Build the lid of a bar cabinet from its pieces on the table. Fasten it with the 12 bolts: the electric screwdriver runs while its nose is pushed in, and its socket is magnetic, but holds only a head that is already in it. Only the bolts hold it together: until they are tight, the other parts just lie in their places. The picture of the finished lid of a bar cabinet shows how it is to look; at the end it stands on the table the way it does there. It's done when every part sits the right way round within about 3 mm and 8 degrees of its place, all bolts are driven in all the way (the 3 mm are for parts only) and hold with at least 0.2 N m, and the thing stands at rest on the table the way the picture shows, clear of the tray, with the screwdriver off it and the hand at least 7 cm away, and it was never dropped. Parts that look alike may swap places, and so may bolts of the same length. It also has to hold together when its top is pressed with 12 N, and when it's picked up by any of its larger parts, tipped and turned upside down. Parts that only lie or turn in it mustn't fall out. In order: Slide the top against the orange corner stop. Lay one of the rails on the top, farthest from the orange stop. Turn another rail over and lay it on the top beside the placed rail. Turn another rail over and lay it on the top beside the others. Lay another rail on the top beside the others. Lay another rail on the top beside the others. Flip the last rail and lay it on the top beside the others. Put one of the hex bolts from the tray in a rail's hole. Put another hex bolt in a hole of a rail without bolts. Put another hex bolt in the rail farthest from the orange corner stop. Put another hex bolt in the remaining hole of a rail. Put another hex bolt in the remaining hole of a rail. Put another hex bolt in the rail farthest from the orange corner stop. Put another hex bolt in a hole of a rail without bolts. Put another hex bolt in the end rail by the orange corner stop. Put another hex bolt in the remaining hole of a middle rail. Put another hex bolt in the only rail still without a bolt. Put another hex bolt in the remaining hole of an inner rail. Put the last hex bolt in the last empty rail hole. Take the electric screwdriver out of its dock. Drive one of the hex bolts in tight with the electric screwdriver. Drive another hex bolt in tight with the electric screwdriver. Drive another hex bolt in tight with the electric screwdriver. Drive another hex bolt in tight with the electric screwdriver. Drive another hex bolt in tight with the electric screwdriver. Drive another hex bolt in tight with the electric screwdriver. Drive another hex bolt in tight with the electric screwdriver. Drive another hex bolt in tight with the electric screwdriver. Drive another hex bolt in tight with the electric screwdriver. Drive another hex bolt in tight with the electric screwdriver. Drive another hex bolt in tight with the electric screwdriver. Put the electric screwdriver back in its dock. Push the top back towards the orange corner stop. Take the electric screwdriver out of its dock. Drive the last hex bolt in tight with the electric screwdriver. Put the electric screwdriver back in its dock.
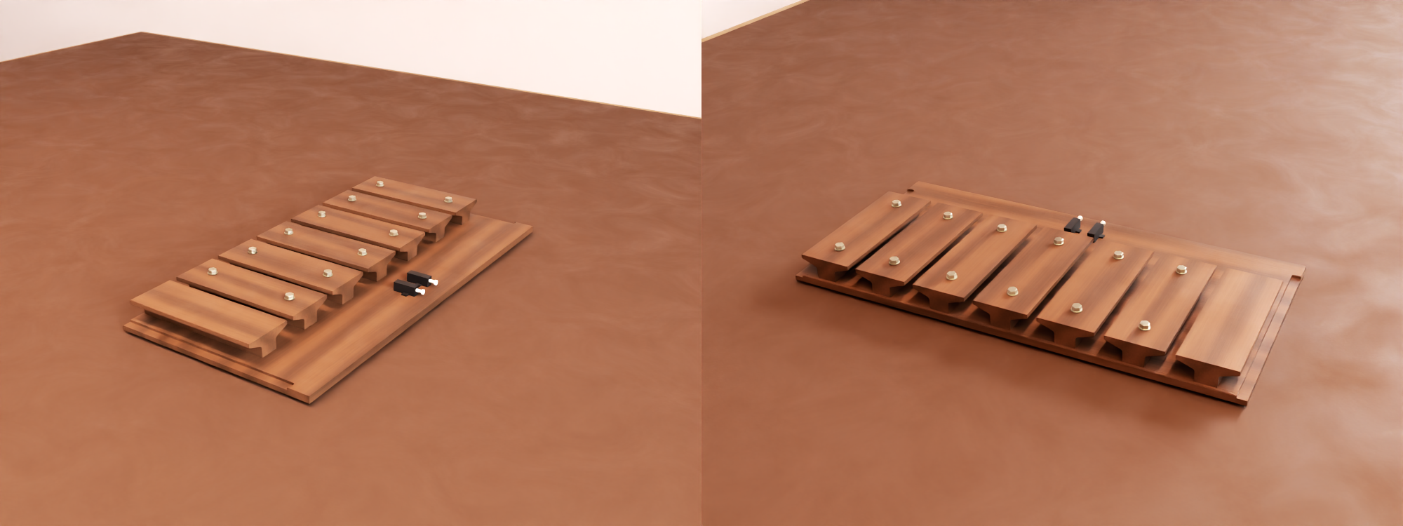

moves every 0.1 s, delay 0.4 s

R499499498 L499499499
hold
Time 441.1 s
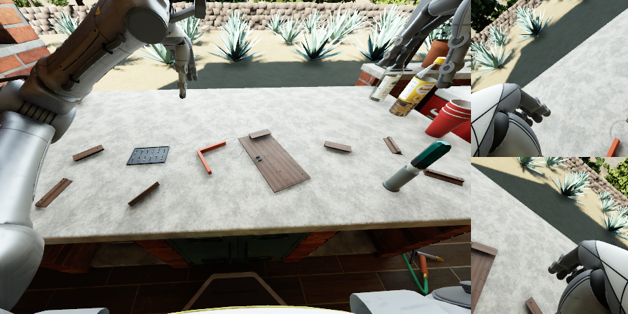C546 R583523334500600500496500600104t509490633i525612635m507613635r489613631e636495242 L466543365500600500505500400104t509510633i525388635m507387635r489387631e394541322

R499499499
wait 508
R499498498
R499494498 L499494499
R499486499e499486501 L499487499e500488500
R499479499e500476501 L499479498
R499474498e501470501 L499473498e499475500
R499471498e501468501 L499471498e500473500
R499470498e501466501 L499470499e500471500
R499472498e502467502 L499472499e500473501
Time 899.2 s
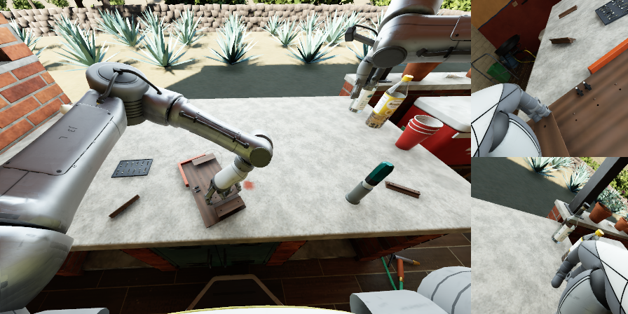C546 R595555377500600500562500579030t514519623i516583623m507547580r489544571e633507284 L488625327498600499587502549098t509505634i526391636m507392636r489453560e436536332

Lt500487502
Lt500487502
Lt500487502
Lt500487502m499506501
Lt500487502
Lt500487502
Lt500487502m500506500
Lt500487502
Lt500487502
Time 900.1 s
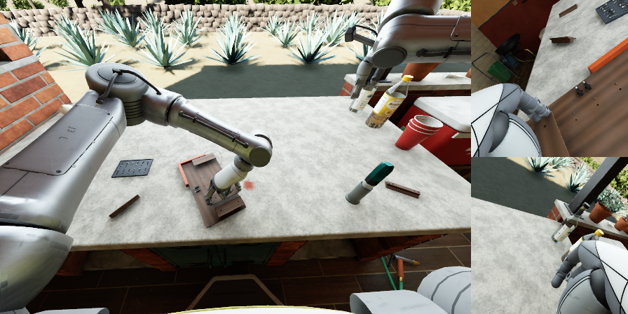C546 R595555377500600500562500579030t514519623i516583623m507547580r489544571e633507284 L488625327499600499587502549098t509505634i526391636m507392636r489453560e436537333

Lt500487502
Lt500487502
Lt500487502
Lt500487502
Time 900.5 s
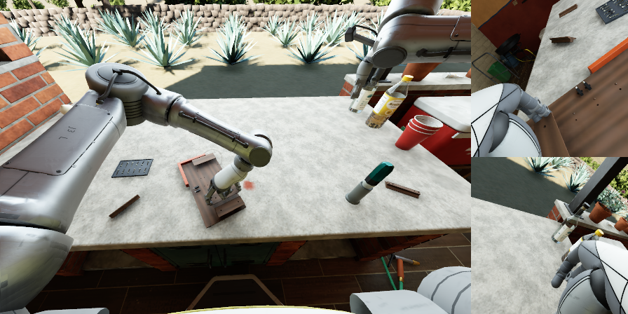C546 R595555377500600500562500579030t514519623i516583623m507547580r489544571e633507284 L488625327499600499587502549098t509505634i526391636m507392636r489453560e436537333

Lt500487502
Lt500487502
Lt500487502
Lt500487502
Lt500487502
Lt499487502
Lt499487502
Lt499487502
Lt499487502
Lt499487502
Lt499487502
Lt499487502
Lt499487502
Lt499487502
Lt499487502
Lt499487502
Lt499487502
Lt499487502
Lt499487502
Lt499487502
Lt499487502
Lt499487502
Lt499487502
Lt499487502
Lt499487502
Lt499487502
Lt499487502
Lt499487502
Lt499487502
Lt499487502
Lt499487502
Lt499487502
Lt499487502
Lt499487502
Lt499487502
Lt498487502
Lt498487502
Lt498487502
Lt498487502i499506502
Lt498487502
Lt498487502
Lt498486502
Lt498486502
Lt498486502
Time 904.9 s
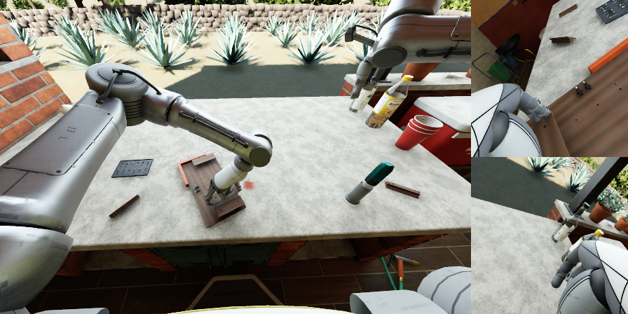C546 R595555377500600500562500579030t514519623i516583623m507547580r489544571e633507284 L488625327499600499587502549098t509506634i526391636m507392636r489453560e436537333

Lt498486502
Lt498486502
Lt498486502
Lt498486502
Lt498486502
Lt498486502
Lt498486502
Lt498486502
Lt498486502
Lt498486502
Lt498486502
Lt498486502
L499500499t498486502
L499502499501500501500t498486502
L500504499t498486502
L500505499t498486502
L499505498t498486502
L499503498t498486502m501505501
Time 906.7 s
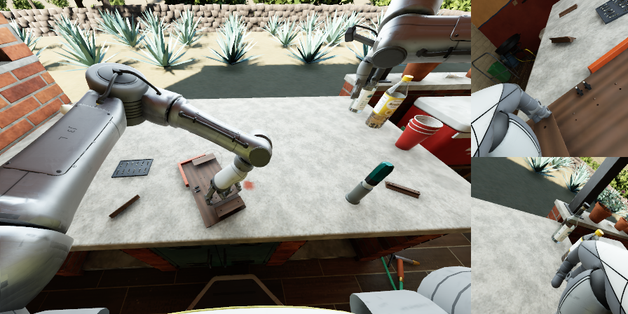C546 R595555377500600500562500579030t514519623i516583623m507547580r489544571e633507284 L488625327498600499587502549098t509506634i525392636m507392636r489453560e436537333

L499501499t498486502
L499501499t498486502
Lt498486502m500505500
L499500499t498486502
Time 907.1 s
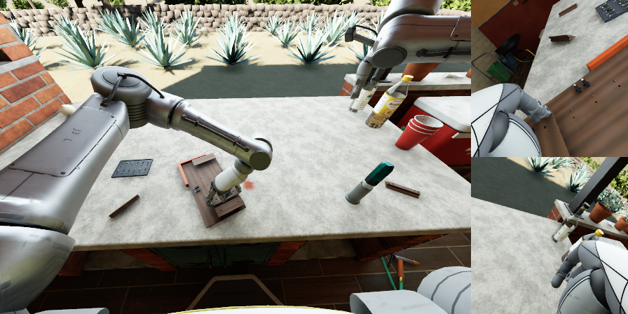C546 R595555377500600500562500579030t514519623i516583623m507547580r489544571e633507284 L488627327498600500587502549098t509506634i525392636m507392636r489453560e437538333

Lt498486502
L499500499t498486502
Lt498486502
L499501499t498486502
